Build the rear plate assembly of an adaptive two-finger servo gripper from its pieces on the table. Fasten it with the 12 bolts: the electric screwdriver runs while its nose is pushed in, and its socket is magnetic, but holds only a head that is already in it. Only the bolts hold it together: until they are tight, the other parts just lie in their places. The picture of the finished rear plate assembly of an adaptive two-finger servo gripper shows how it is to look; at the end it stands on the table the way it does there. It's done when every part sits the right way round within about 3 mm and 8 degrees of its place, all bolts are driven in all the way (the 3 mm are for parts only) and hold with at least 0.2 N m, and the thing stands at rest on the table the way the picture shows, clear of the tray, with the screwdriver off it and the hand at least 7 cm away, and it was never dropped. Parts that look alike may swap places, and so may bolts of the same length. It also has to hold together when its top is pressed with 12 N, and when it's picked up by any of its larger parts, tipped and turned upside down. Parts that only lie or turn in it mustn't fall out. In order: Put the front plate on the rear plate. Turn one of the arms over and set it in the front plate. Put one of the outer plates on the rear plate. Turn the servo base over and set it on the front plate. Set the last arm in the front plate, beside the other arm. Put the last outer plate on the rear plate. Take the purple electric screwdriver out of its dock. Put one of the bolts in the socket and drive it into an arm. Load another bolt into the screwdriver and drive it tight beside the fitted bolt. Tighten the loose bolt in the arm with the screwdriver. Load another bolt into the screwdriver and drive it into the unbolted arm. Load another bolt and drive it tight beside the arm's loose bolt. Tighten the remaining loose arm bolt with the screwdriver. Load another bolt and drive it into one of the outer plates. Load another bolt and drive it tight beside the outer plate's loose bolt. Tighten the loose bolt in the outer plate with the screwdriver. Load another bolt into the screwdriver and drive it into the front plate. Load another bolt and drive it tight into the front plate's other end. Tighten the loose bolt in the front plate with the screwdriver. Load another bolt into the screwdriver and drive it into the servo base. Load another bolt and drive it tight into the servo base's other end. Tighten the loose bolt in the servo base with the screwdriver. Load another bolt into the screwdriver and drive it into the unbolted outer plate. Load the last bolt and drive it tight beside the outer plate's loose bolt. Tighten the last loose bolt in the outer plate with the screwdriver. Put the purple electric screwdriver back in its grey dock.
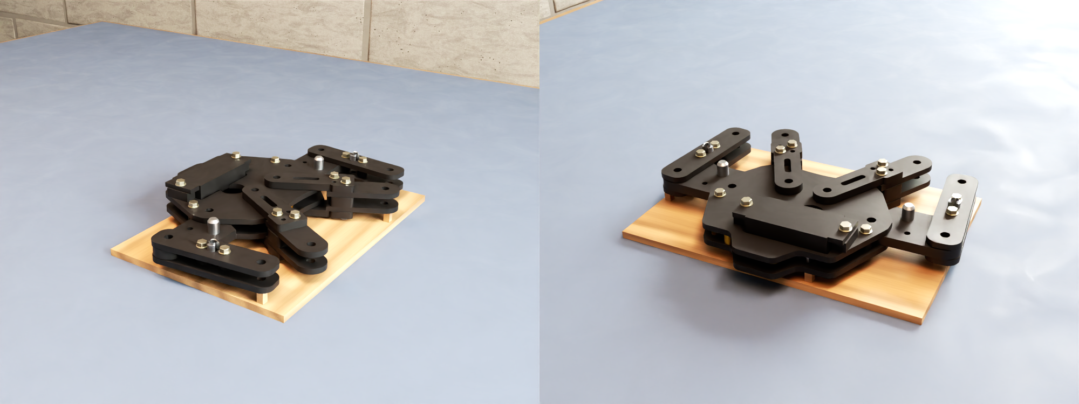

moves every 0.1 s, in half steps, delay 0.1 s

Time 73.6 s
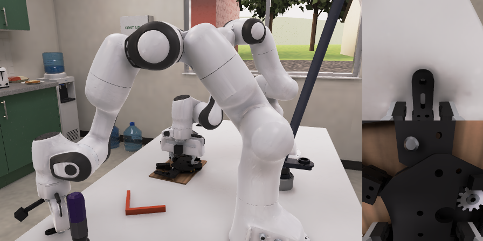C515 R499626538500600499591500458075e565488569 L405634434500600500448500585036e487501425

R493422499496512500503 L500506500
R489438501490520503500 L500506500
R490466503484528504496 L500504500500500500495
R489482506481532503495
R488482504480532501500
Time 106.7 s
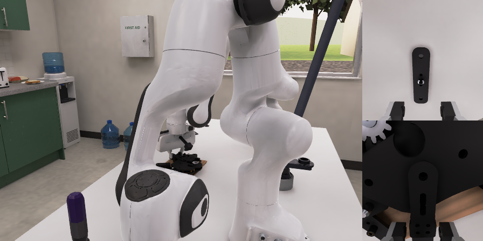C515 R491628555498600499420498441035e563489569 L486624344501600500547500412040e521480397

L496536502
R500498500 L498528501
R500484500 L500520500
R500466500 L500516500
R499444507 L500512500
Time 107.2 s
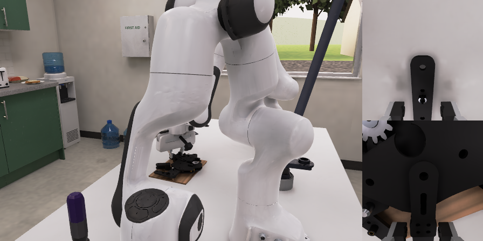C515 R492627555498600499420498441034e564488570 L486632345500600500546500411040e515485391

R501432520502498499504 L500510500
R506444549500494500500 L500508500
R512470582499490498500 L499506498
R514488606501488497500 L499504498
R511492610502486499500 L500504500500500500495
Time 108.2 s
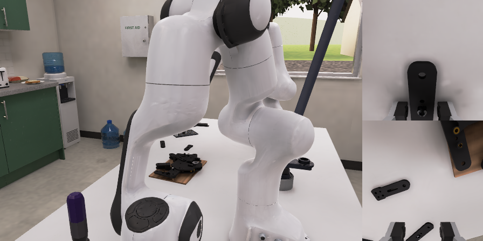C515 R497612594499600499431498428038e577478587 L485635344500600500546500411032e513487388

R527504606500488500504 L500500500500500500495
R532502603502488499500 L500500500500500500495
R535500599502488499500 L500500500500500500495
R537500598502490499500
R539498599502490499500
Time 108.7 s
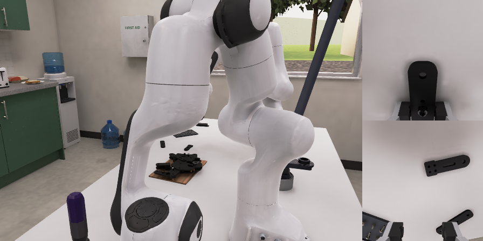C515 R505613622499600499441498419042e578477595 L485635344500600500546500411025e513487388

R539498599502488499500
R540500601500488500500 L500498500
R541500603500488500500 L501488502
R542500604502490499500 L501476502
R540502605502490499500 L500468500
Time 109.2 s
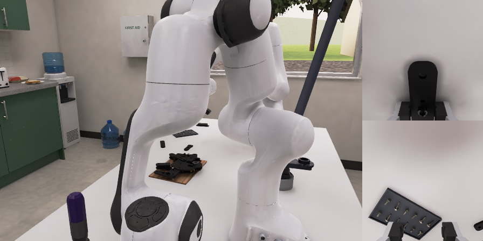C515 R516612649499600499451498413042e580477603 L485635345500600500546500411025e514486389

R537502603502488499505 L498464501
R533500600503488501500e483514527 L500466500
R532502598502488499500 L502474499
R533502600502488499500 L502486499
R534502602500488500500 L500494500
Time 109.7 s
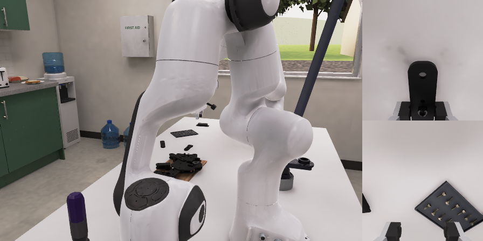C515 R526613677500600499462499408047e576481611 L486626345500600500546500411025e519481395

R533502600500488500500
R531506597502490499500
R528512582503492501503
R523518565503492501500
R515524542503494501496
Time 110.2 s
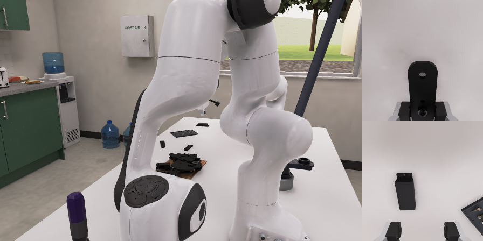C515 R535614703500600499472499404050e572487623 L486626345500600500546500411025e520481396

R508528523
R503524510
R499518503500500500500
R499512498
hold
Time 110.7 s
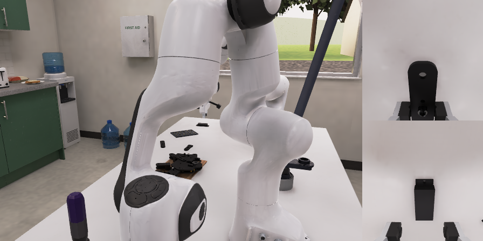C515 R537620709500600500475500403046e570492629 L486626345500600500546500411025e520481396

R500500500
hold
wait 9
L500494500
L500476500
L500452500
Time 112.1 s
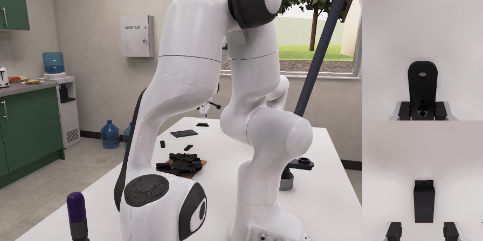C515 R537621709500600500475500403046e569492629 L486625345500600500546500411025e520480396

L500430500
L498414501
L498398501
L500390500
L500384500
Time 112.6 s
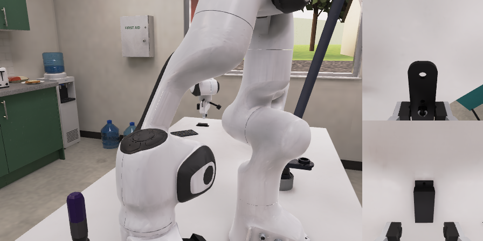C515 R537621709500600500475500403046e569492629 L485603345500600500546500411025e538473407

L500384500
L496384502e572500554
L491390514502504499500
L478398532501508497500
L464414551501510497500
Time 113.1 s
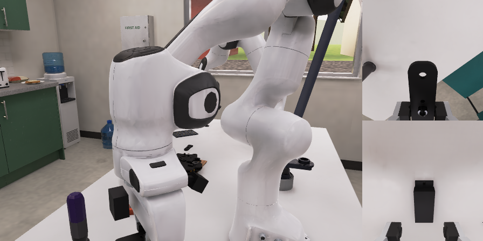C515 R537621709500600500475500403046e569492629 L484573347499600500545500411025e561471421

L452438571502514499500
L443462585500518500500
L440484591500520500500
L440496596502520499500
L442502599502520499500
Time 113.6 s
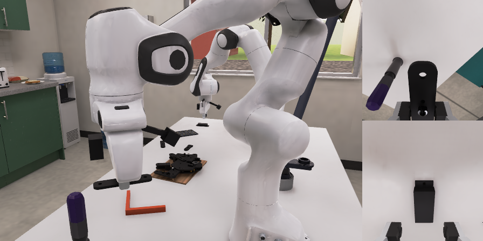C515 R537621709500600500475500403046e569492629 L470561367500600499531499405025e569473427

L446502603503518501500
L451502608503518501500
L458502608503518501500
L468502610500520500500
L478502612500518500500
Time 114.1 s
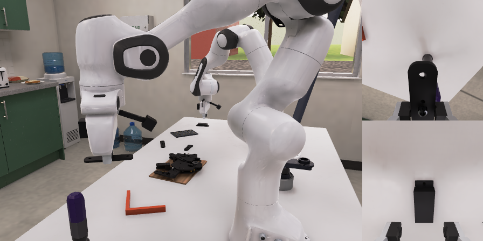C515 R537621709500600500475500403046e569492629 L458561395500600500515500401025e568473426

L492502613503516501500
L504502614503516501500e518506508
L508500613503516501500
L511502614502516499500
L513502613502514499500
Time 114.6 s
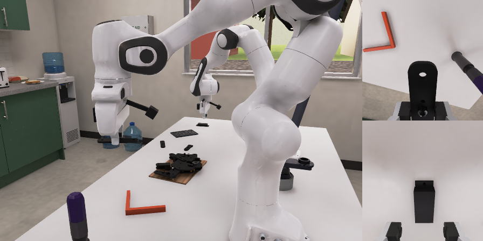C515 R537621709500600500475500403046e569492629 L457561426500600500500500400025e572474428

L513500613500514500500
L512498612502514499500
L515500612502516499500
L517502613502516499500
L520502614503518501500
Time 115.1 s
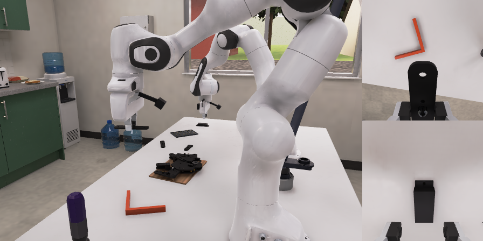C515 R537621709500600500475500403046e569492629 L461561456500600499486499401025e572474427

L526502613502518499500
L532498610502518499500
L535500608502520499500e487498509
L538500609503522501500
L538502609502522499500
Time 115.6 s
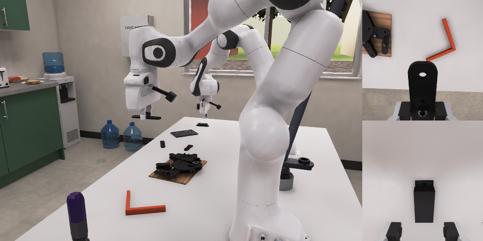C515 R537621709500600500475500403046e569492629 L469561485500600499469499405025e568473428

L538508605502522499500
L538524600502522499500
L535544590503520501500
L527572572500514500500
L518594551502510499500
